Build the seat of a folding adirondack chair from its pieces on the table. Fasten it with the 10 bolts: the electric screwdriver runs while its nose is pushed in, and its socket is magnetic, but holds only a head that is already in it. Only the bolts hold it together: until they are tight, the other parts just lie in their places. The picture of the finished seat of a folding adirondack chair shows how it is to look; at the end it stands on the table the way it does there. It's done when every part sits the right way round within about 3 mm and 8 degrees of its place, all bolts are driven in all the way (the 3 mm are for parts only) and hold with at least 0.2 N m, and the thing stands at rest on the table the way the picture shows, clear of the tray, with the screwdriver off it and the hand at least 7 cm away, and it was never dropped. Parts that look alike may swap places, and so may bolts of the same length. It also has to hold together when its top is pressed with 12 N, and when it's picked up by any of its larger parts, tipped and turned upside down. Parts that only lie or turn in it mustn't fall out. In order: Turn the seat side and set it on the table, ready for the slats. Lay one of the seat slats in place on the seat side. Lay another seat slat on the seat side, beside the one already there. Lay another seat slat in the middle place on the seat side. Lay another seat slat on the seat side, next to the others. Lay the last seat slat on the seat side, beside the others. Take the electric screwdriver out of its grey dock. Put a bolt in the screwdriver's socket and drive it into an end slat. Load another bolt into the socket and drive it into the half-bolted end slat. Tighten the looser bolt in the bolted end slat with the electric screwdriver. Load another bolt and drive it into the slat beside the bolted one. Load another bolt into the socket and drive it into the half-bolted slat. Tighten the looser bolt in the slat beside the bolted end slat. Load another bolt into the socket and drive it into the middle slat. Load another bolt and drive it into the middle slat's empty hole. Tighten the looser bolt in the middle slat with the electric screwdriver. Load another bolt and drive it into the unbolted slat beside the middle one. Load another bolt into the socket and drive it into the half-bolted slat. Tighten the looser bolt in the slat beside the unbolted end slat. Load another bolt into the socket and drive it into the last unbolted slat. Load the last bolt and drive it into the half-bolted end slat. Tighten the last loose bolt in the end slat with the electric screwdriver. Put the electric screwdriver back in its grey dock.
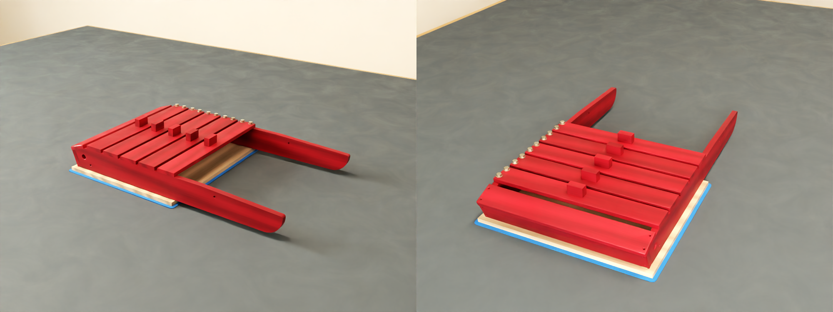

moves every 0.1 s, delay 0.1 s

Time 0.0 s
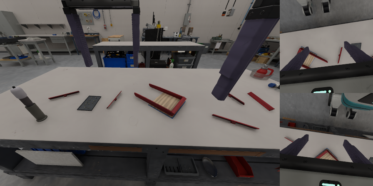C535 R553521289498600499400498502128e604474235 L479520321502600501400502502128e423487285

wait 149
R501500500500501500500
R504499501501503501500
R508498501501506501500
R512497501502510502500
R515496501502513503500e507504487
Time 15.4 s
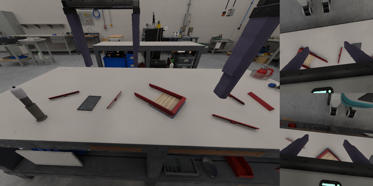C535 R554521289497600500400497507128e605475234 L479520321502600501400502502128e423487285

R519495501502515503500
R521495501503517504500
R524496500503520505500e512509481
R528497499502522506500
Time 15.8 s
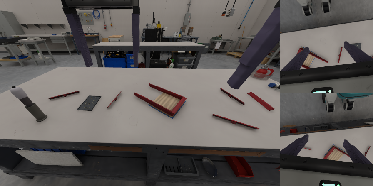C535 R563518290492600505405491530128e610478228 L479520321502600501400502502128e423487285

R529497499502524507500e513513479
R531499498501526509500
R531501497501527510500e515519478
R532505496500527512500
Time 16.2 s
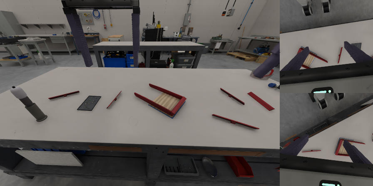C535 R576517290483598512424479562128e616484218 L479520321502600501400502502128e423487285

R530508495498528513500e516525481
R529511496496528514500
R526514497495527515500
R522518499494526516500
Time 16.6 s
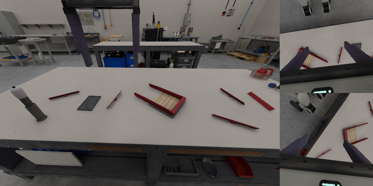C535 R591520288470593520462469587128e624496210 L479520321502600501400502502128e423487285

R517522501492525517500e515534494
R512524503490524517500e515535499
R507526505488522517500e513535505
R502527507486519516500e512534510
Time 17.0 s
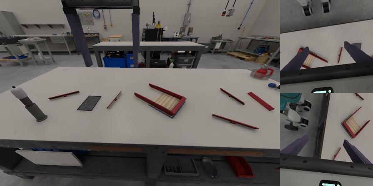C535 R600530289454585525507476597128e631512207 L479520321502600501400502502128e423487285

R496527510484517515500e511532516
R489525512483515514500e509530520
R485525514482513512500e507528524
R481523515482512509500e505524528
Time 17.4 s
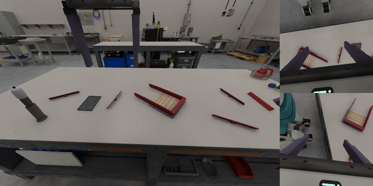C535 R599542293440578520536504593128e636526213 L479520321502600501400502502128e423487285

R478520515481511507500 Le499498500
R476518515481510504500
R476517516482509500500e500510534
R478516517482509497500e497503534 Le500501500
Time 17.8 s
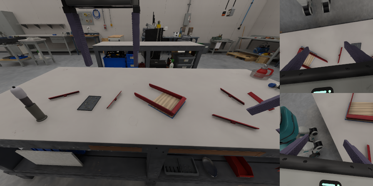C535 R590552300434575508549535580128e637535227 L479520321502600501400502502128e423487285

R481514517484510494500
R482511520482513490500e493489538
R483511523482515486500e491480540 Le500499500
R490511520487514485500e491481530
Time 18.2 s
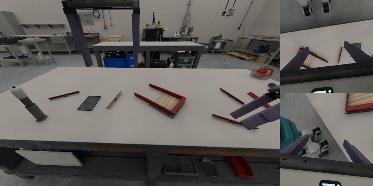C535 R581560307440580498562548562128e635536241 L479520321502600501400502502128e422487285

R498509518491514485500e491483524
R502506518493514485500e490480521
R505504517495514485500e490480517
R507501516497514484500e490479515
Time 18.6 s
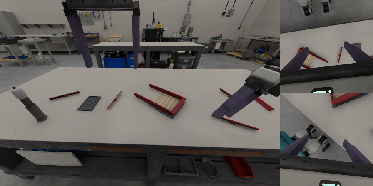C535 R579563315459591494583540539128e631527253 L479520321502600501400502502128e423487285

R509499515498513485500e490479512
R511498514499513486500e490480509
R512496512500512487500e491481507
R512494510501511488500
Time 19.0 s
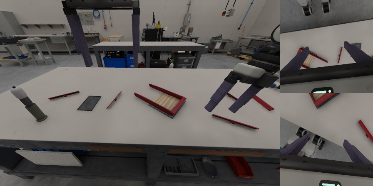C535 R583562322480598496596520518128e627518259 L479520321502600501400502502128e423487285

R511494509502510490500e493484503
R510495507502508491500
R508495505501507493500
R506496504501505495500e495491501
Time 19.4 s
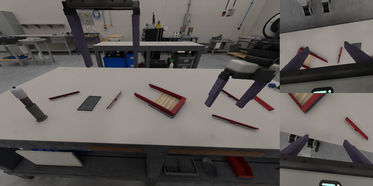C535 R587559325496600500600504503128e623511261 L479520321502600501400502502128e423487285

R505497503501503497500
hold
R501500500500501499500
R500500500
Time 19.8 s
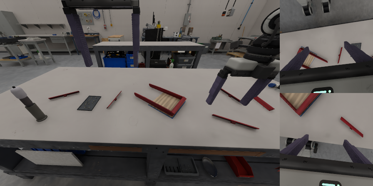C535 R589558326501600501600499498128e622509261 L479520321502600501400502502128e423487285

hold
hold
hold
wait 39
L498500500
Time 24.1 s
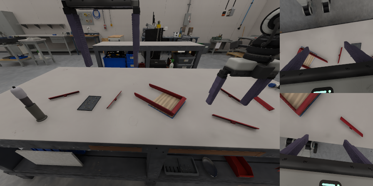C535 R589558326502600501600498497128e622508261 L479520321502600501400502502128e423487285

L495500500e496498497
L492500500
L490500500e492496494
L490500500
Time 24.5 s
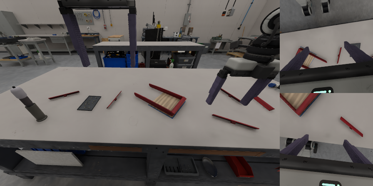C535 R589558326502600501600498497128e622508261 L476520321502600501400502502128e421487284

L491500500e493496494
L494500500
hold
hold
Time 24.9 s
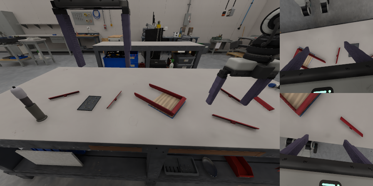C535 R589558326502600501600498497128e622508261 L473520321502600501400502502128e418485282

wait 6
R501500499 L501500501 B500500495
R504500497500501500500 L504500502500501500500 B500500488
R510500493500502500500 L509500502500503500500 B500500479
R513500490500503500500 L513500502500503500500 B500500471
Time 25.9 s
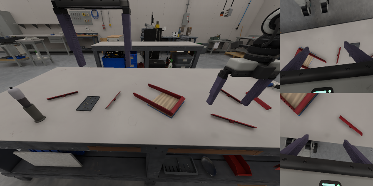C535 R590558326502600501600498497128e623509260 L474520321502600501400502502128e420485283

R513500489500503500500 L514500502500503500500 B500500464
R512500489500503500500 L513500502500503500500 B500500457
R512500489500503500500 L512500502500503500500 B500500450
R512500489500503500500 L512500502500504500500 B500500444
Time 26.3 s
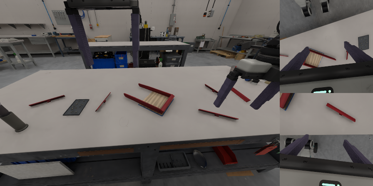C535 R596558321502600501600498492128e626511255 L479520322502600500400502507128e424485284

R511500490500503500500 L511500502501503500500 B500500439
R509500491500503500500 L511500501501503500500 B500500433
R509500491500503500500 L510500501500503500500 B500500429
R508500492500502500500 L509500501500502500500 B500500425
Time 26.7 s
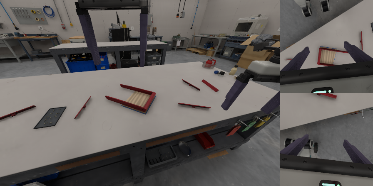C535 R600558316502600502599498487128e629514250 L484520323502600501401502512128e429485285

R506500494499502500500 L507500501 B500500423
R505500495 L505500500500501500500 B500500421
R504500495500501500500 L504500500500502500500 B500500420
R503500496 L503500500 B500500419
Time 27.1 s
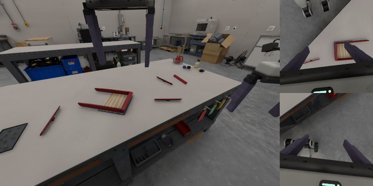C535 R603558314502600501599499484128e631515248 L488520323502600500401502514128e432485286

L502500500 B500500419
B500500421
R499500501 L499500500 B500500423
R498500503 L497500500e496497497 B500500426
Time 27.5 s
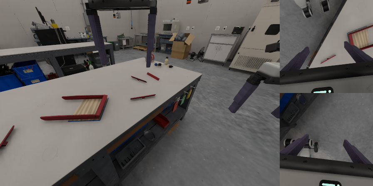C535 R604558313501600501599499484128e631516247 L488520323502600500401502516128e433485286

R496500504500499500500 L495500500500499500500 B500500429
R494500505 L494500499500498500500 B500500434
R494500506499498499500 L493500499500498500500 B500500439
R493500507499497499500 L492500499501498500500 B500500445
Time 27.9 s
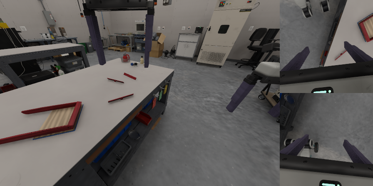C535 R603558314501600502599499485128e631515245 L487520323502600500401501515128e433485287

R491500508500497500500 L490500499501497500500 B500500451
R490499509 L489500499500497499500 B500500458
R489499510500498500500 L489500499499497499500 B500500465
R489500511500496500500 L488500498500497500500 B500500473
